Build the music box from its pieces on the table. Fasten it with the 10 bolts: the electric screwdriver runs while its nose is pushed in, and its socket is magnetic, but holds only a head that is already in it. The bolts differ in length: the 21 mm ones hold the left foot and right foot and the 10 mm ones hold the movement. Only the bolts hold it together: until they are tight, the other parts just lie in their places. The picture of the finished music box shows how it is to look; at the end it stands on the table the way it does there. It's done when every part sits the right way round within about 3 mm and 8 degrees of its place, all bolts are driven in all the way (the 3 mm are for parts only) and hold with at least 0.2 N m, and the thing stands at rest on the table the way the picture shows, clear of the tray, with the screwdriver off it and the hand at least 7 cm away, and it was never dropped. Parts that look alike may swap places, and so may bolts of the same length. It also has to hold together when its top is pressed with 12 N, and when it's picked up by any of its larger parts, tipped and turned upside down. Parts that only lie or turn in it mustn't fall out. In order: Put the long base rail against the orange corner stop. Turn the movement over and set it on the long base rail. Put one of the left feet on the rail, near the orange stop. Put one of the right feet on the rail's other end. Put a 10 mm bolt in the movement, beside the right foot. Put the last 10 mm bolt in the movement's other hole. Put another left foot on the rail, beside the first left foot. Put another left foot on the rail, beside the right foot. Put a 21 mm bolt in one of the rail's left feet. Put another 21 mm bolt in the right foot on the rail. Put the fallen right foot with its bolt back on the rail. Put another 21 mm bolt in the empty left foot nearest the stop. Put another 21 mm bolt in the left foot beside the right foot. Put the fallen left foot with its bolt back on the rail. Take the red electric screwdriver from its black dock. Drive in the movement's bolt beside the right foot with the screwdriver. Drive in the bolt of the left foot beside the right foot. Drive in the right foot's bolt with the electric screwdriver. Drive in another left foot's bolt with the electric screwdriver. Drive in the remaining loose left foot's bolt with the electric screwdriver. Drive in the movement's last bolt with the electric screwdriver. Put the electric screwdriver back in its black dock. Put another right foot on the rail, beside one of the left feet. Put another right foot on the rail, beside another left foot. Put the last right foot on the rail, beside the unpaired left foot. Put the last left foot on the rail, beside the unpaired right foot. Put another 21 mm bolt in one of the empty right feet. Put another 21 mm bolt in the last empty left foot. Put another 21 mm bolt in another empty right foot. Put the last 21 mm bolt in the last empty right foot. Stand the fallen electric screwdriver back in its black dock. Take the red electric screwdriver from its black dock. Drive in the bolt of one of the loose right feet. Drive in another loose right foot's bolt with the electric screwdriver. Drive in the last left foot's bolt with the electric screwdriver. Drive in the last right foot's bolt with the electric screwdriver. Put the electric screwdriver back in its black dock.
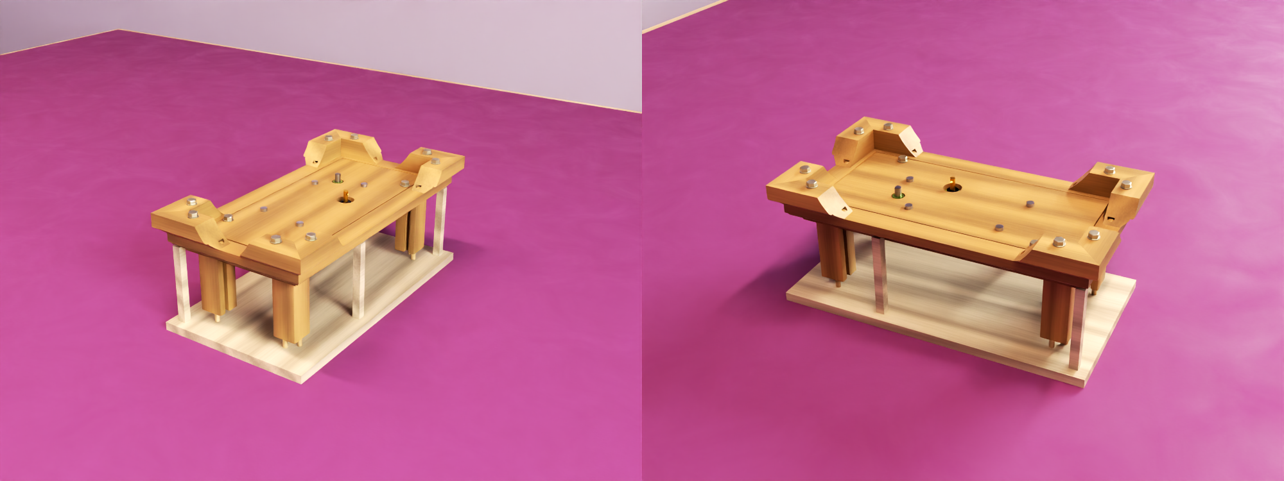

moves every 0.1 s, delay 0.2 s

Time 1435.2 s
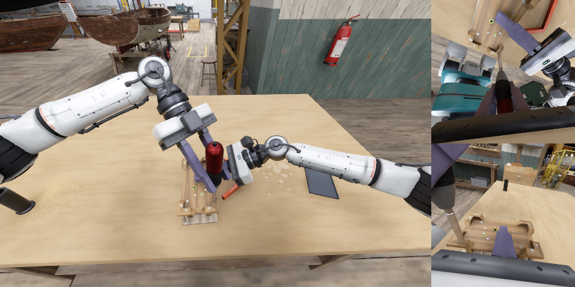C543 R480612322411545492491500600000e600568284 L499581296549570449573499568036e404550291

hold
L499504500
L499505501
hold
hold
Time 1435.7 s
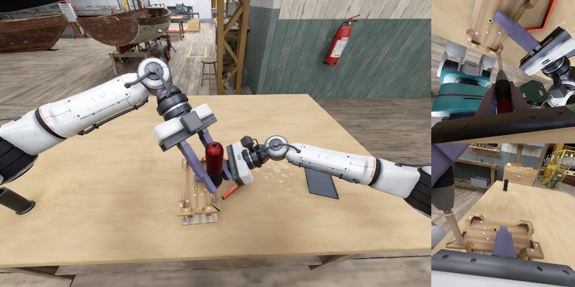C543 R480612322411545492491500600000e600568284 L499581296550570448573498568036e403551291

hold
hold
Le500496500
hold
L499505501
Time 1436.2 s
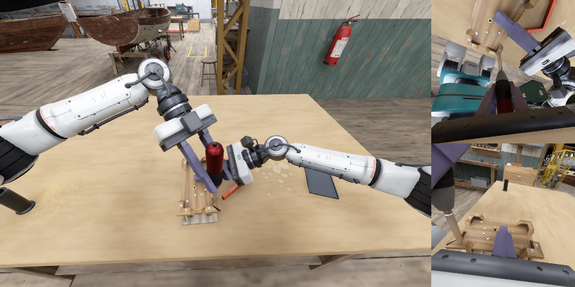C543 R480612322411545492491500600000e600568284 L499581296550569448573498568036e403550291

hold
L499504500
L500503500
L500502501
L500501501
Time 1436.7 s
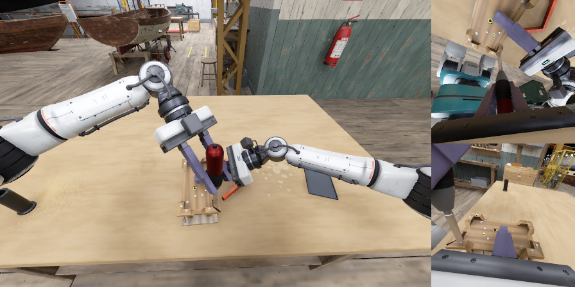C543 R487606322411545492491500600000e607562286 L506575297550569448573498569036e411544291

L500500501
hold
L500501500
L499501500
hold
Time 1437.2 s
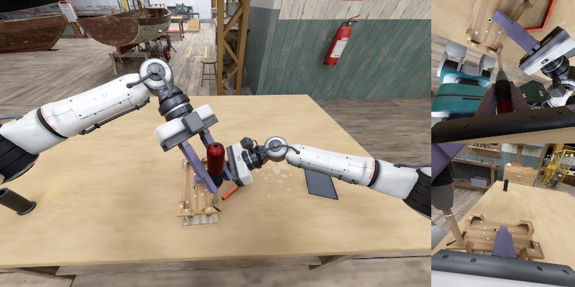C543 R487606322411545492491500600000e607562286 L506574297550570449573499569036e411543292

hold
hold
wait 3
L500500500
L500499500
L499499500
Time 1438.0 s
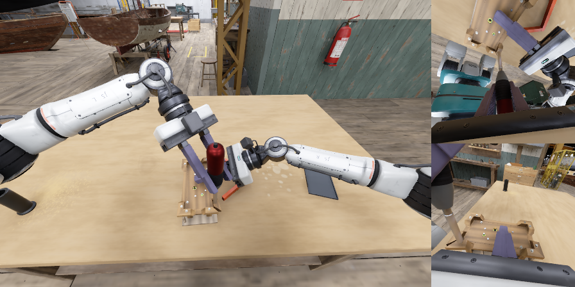C543 R487606322411545492491500600000e607562286 L506574297550570449573499569036e411543291

L498499500
L498500501
L500501501
L500502501
hold
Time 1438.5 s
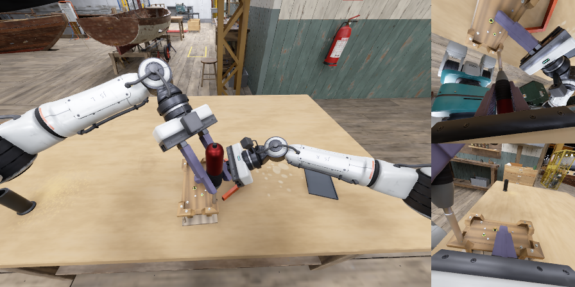C543 R487606322411545492491500600000e607562285 L505574297550570449573499569036e411543291

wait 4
L500501501
L500500501
L500499501
hold
hold
L500501501
